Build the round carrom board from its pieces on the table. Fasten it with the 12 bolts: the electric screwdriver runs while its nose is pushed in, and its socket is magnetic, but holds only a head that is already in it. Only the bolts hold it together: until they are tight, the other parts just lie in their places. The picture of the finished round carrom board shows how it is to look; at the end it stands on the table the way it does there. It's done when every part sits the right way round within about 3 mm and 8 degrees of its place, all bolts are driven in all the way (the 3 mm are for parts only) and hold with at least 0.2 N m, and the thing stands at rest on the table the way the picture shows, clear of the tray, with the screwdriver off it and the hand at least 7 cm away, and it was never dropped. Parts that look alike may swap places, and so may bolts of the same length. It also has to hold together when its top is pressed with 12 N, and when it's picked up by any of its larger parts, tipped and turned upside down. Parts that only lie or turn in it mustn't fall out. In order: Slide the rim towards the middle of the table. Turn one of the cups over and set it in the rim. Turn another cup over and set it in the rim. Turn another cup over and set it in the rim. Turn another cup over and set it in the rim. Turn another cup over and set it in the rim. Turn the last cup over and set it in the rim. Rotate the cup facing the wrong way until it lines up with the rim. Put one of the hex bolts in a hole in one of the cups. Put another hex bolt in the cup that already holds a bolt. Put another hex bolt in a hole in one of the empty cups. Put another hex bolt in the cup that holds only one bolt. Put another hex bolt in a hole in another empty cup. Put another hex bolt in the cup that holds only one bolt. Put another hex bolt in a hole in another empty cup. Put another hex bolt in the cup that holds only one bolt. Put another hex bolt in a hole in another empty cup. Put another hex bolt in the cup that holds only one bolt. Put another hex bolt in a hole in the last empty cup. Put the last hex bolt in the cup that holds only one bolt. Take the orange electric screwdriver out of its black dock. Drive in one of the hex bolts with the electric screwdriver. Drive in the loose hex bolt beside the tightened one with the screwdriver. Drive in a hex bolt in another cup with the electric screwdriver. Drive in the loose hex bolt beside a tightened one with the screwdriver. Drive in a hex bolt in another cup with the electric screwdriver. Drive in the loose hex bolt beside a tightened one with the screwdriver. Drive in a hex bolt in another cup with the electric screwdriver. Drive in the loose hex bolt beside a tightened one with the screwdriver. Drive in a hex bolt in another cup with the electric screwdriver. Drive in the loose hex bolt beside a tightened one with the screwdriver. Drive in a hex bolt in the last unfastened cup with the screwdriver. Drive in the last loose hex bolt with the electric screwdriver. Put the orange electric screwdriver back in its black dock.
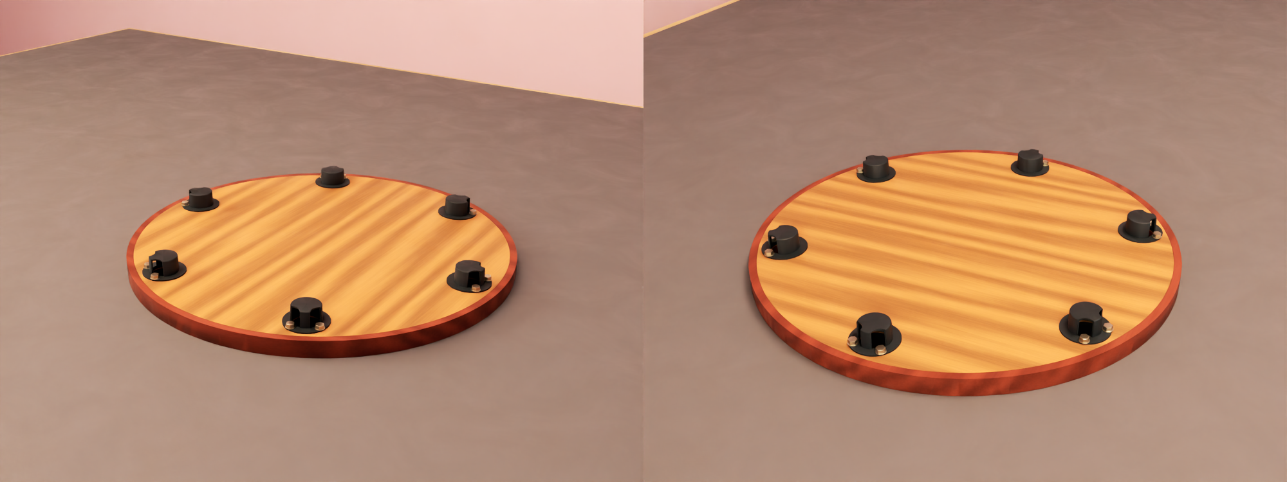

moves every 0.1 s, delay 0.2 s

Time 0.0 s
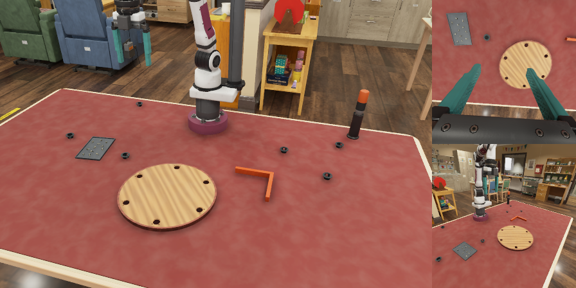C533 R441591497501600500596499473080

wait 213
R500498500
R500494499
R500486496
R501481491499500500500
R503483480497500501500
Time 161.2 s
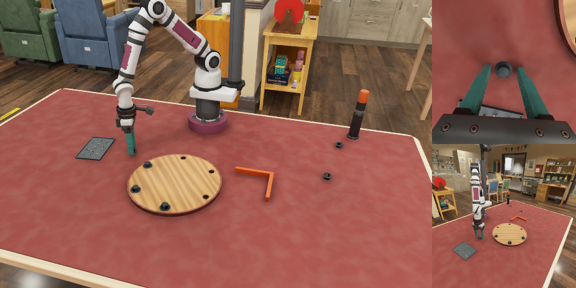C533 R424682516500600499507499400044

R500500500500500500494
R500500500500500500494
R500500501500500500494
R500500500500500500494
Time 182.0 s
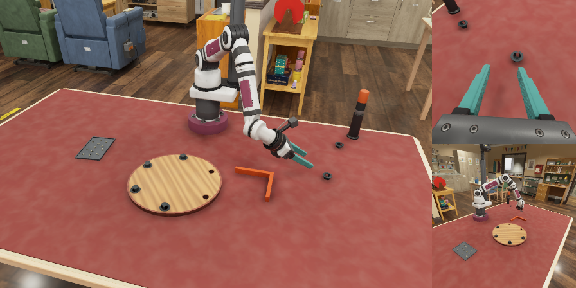C533 R585668480578558523521510403048

R530516495495488491500
R520521496496492494500
R510520497498496496500
R504514498
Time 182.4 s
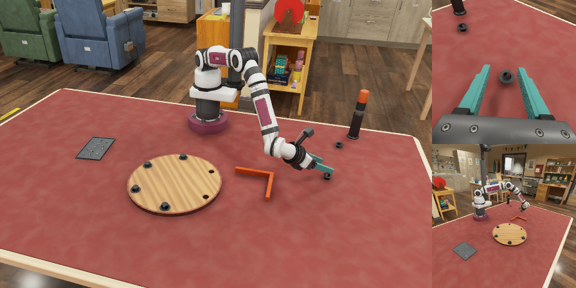C533 R597674477579551534540501408048

hold
hold
hold
hold
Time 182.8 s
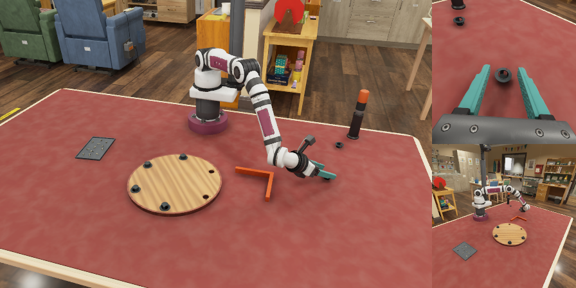C533 R598677477580550535540500409048

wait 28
R500501500
R500504500
R500507500
R500508500
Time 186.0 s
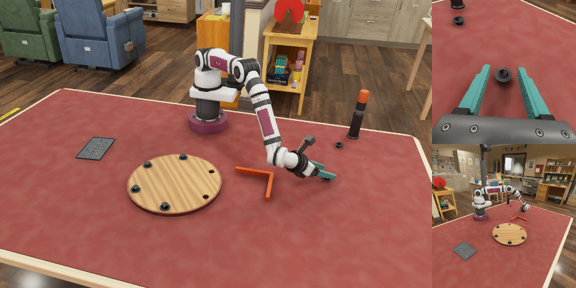C533 R598678477580550535540500408048

R500508500
R500507500
R500505500
R500503500
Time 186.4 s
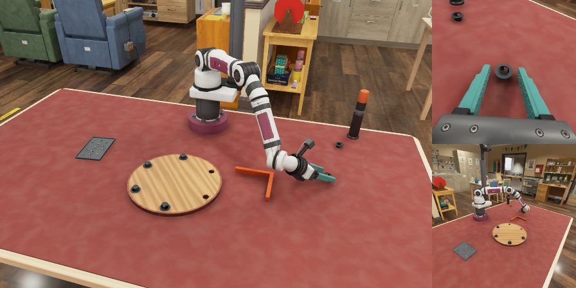C533 R598681477580550535540500408048

R500502500
hold
hold
R500500500500500500497
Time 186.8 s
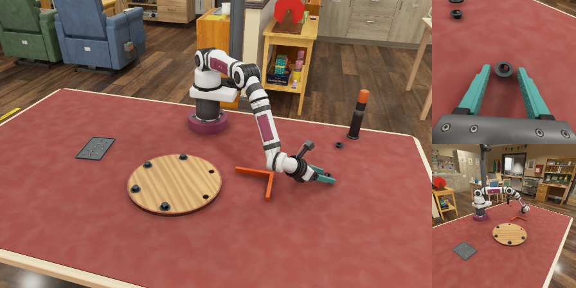C533 R598682477580550535540500408048

R500500500500500500496
R500500500500500500508
R500500500500500500497
hold
hold
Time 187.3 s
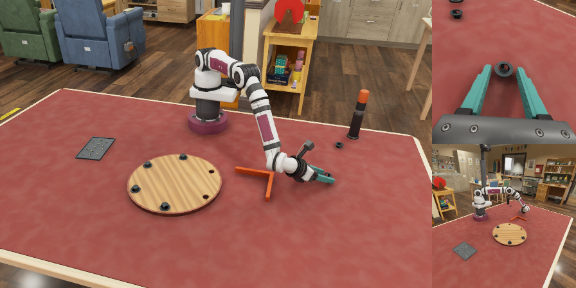C533 R598682477580550535540500408044

R500500500500500500497
hold
R500500500500500500497
hold
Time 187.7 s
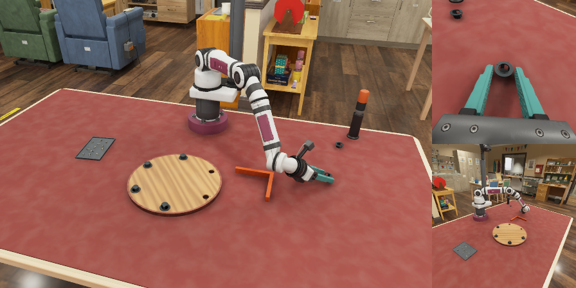C533 R598682477580550535540500408038

R500500500500500500497
hold
R500500500500500500497
hold
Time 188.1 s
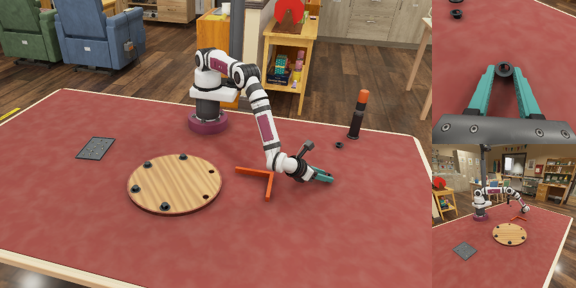C533 R598682477580550535540500408032

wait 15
R500497500
R500494500
R500486501500500501500
R499478502500501503500
R495477503499502507500
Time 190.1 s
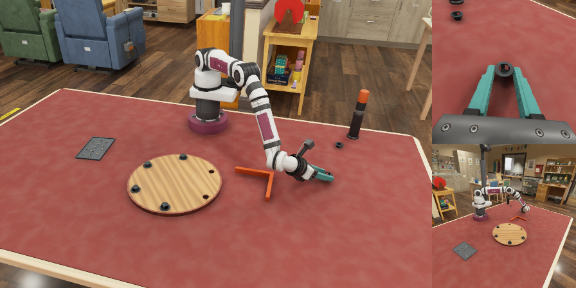C533 R598679477579550535540500408032

R490482505499502512500
R487489507499503516500
R485495508499504518500
R484499508498504519500
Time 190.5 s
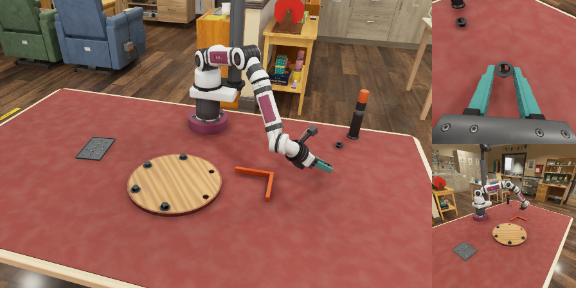C533 R595672479572562531536504407032

R484500509498504520500
R483500509499504521500
R483500510499504521500
R483501509498504520500
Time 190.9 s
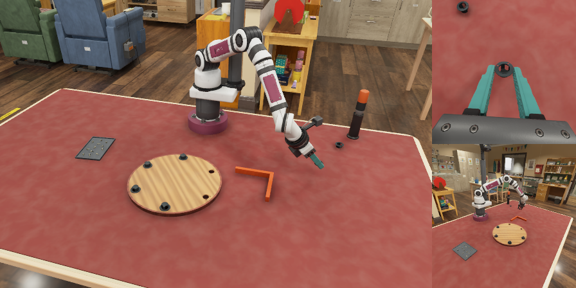C533 R588671483554580525528511405032

R483501509498504520500
R483501509499504520500
R483500509499504520500
R483501509498504521500
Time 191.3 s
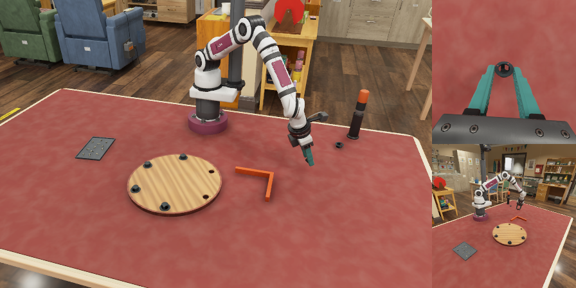C533 R581671487532592521518516403032

R483500509498504521500
R483500509498505520500
R483500509498505520500
R483500509499504520500
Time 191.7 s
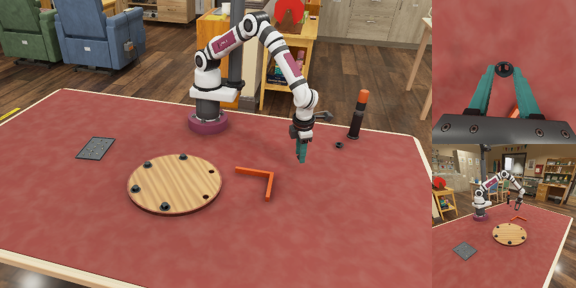C533 R574671491506598518507518402032

R483500508499504521500
R483500508498504521500
R483501509498504520500
R483500509498505520500
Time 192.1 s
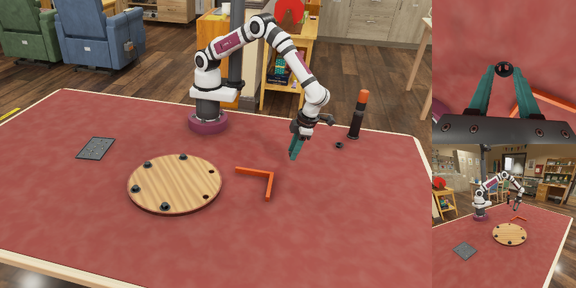C533 R567671494479596517496516401032

R484500508498505520500
R484500509498504520500
R484501509499504519500
R484501509499504520500
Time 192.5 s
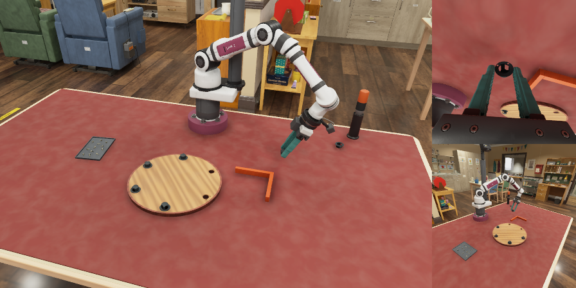C533 R561670497457589517487512402032

R485501509498504520500
R485502509498504519500
R485504509498504518500
R488510507499503514500
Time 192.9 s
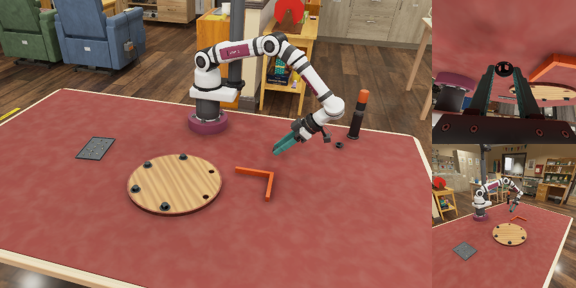C533 R554670502433572519477504403032

R492517505499502510500
R495518503500502506500
R498515502
R500510500
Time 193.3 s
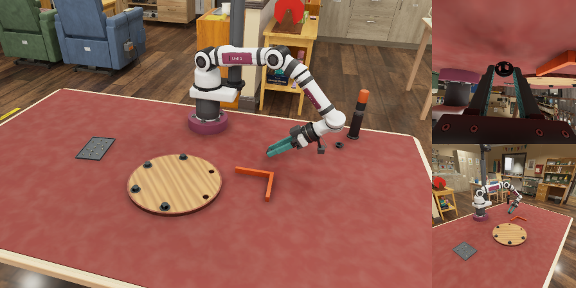C533 R550676504423560521473500404032

R502506499
R503503499
R504503499
R504504499
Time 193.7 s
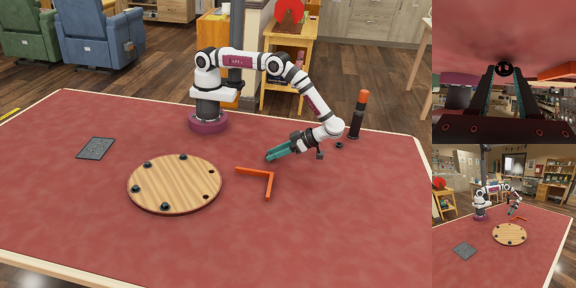C533 R550679504423560521473500404032

R503504499
R502504499
R501503499
R501502499
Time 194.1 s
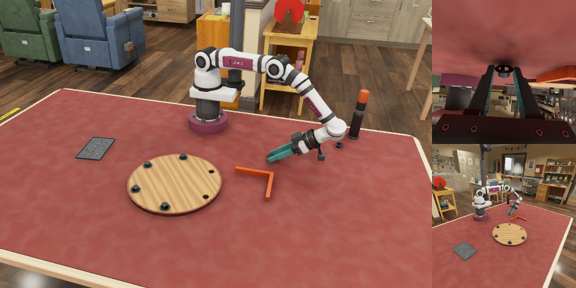C533 R552680504423560521473500404032

R500501499500500500514
R500501500
hold
hold
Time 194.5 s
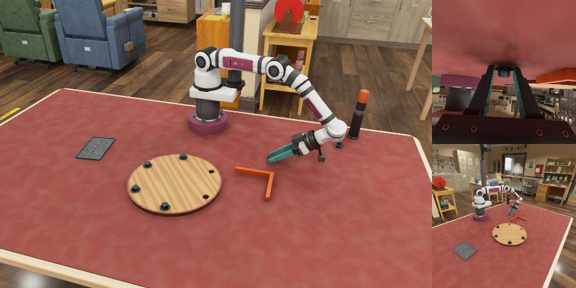C533 R552681504423560522473500404045

hold
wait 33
R500499500499499498500
R500498500499500495500
R501497499498500491500
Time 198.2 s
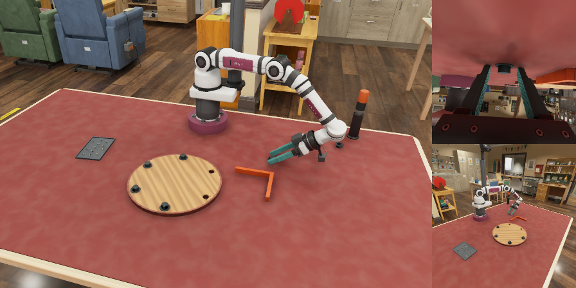C533 R552681504423561521473500404046

R501498499496501487500
R501499499495501484500
R502499500495501482500
R502499500495501482500
